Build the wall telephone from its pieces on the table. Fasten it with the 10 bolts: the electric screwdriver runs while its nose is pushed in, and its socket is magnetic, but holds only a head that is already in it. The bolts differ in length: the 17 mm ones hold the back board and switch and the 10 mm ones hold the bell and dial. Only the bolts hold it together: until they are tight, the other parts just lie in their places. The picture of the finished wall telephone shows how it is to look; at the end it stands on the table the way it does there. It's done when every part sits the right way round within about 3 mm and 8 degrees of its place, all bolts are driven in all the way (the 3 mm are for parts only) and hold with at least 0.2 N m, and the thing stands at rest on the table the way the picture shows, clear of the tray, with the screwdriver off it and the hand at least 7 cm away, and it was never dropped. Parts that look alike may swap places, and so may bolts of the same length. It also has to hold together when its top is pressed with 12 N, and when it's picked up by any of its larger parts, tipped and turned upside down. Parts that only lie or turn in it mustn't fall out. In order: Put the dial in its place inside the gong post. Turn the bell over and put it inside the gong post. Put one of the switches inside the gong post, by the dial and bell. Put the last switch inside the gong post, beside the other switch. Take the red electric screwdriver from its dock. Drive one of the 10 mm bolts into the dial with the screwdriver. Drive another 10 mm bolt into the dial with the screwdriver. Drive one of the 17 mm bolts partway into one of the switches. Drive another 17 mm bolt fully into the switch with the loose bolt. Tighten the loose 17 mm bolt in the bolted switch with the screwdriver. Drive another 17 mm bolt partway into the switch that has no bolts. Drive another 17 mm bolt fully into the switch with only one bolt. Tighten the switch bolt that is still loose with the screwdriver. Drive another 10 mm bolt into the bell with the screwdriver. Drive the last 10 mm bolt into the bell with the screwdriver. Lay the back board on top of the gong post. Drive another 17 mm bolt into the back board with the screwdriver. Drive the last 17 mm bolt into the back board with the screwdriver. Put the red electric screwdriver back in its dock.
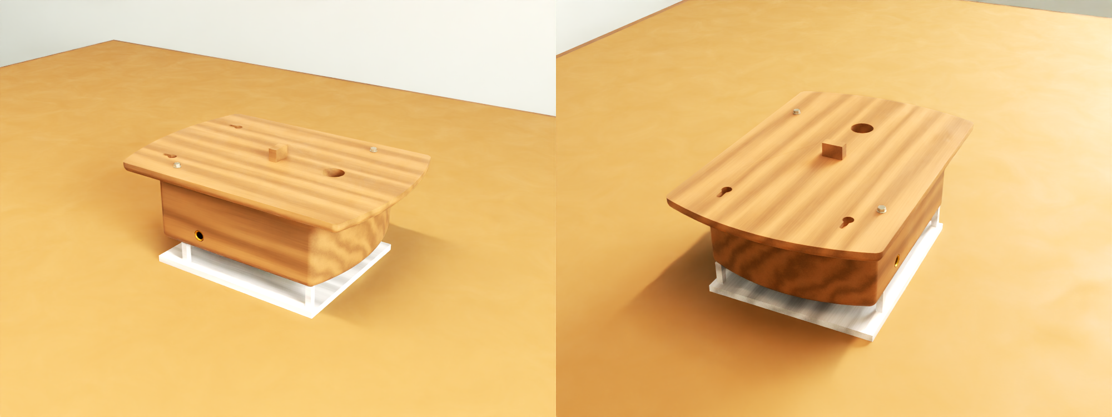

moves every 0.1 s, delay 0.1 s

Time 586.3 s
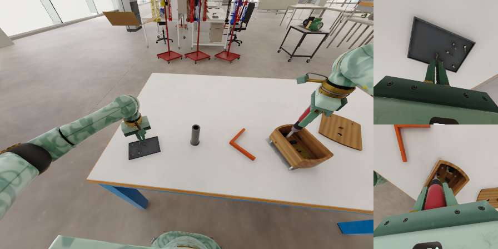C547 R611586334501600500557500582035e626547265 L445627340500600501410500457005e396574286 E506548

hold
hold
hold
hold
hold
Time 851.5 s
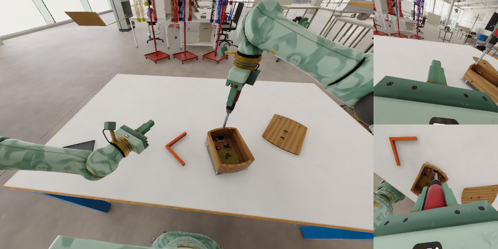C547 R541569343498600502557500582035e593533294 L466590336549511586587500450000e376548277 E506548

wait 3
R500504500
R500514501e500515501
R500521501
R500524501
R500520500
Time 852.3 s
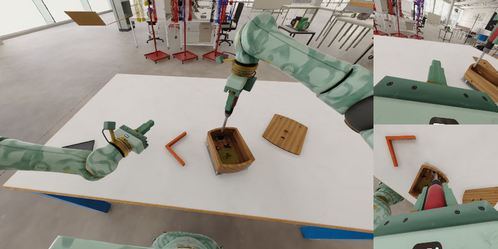C547 R541576343498600502558500582035e593538294 L466590336549511586587500450000e376548276 E506548

R500516500
R500509501
R500504501
R500501500
hold
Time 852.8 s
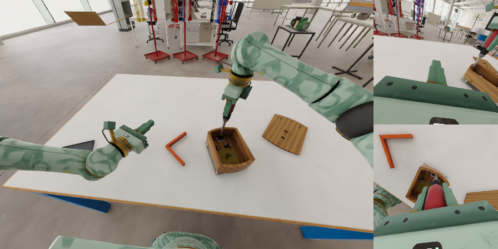C547 R541583344498600501557500582035e593544294 L466590336549511586587500450000e376548276 E506548

hold
hold
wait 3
R500499499
R500500499
hold
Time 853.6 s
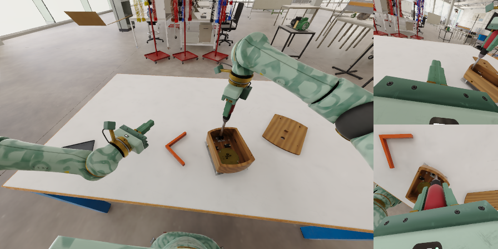C547 R541583344498600502557500582035e593544294 L466590336549511586587500450000e376548277 E506548

R500500499
R500500499
R500500499
R500500499
R500500499
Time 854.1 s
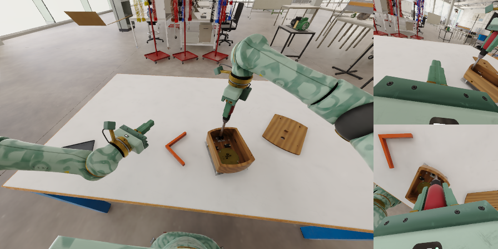C547 R541584344498600502557500582035e593545294 L466590336549511586587500450000e376548277 E506548

R500501500
hold
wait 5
R500500499
R500498499
R500496499
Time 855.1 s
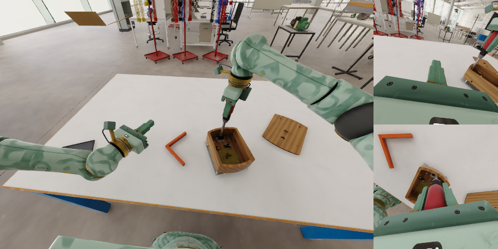C547 R541584344499600502557499582035e593545294 L466590336549511586587500450000e376548277 E506548

hold
hold
R499499500
R500500500
R500501499
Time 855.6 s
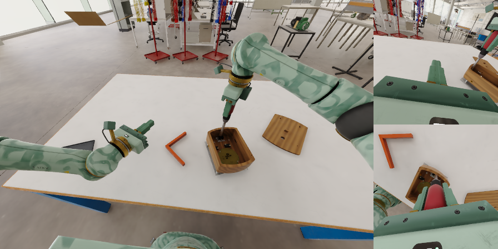C547 R541583344498600502558500582035e593544294 L466590336549511586587500450000e376548277 E506548

R500501499
R500500499
R500500499
hold
hold
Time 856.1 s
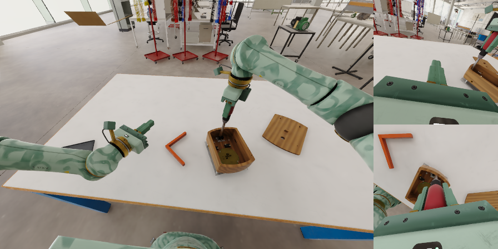C547 R541585344498600502557499582035e593545293 L466590336549511586587500450000e376548276 E506548

hold
hold
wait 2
R500499499
R500502499
R500504499
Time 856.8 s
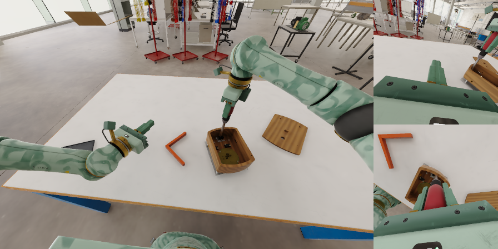C547 R541585344498600502558499582035e593546293 L466590336549511586587500450000e376548277 E506548

R500504499
R500505499
hold
hold
hold
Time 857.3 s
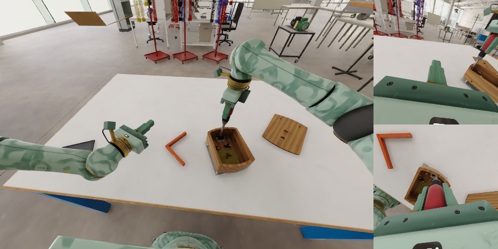C547 R541586344499600502557499582035e593546294 L466590336549511586587500450000e376548277 E506548

hold
R500504499e502498499
R500505499
hold
hold
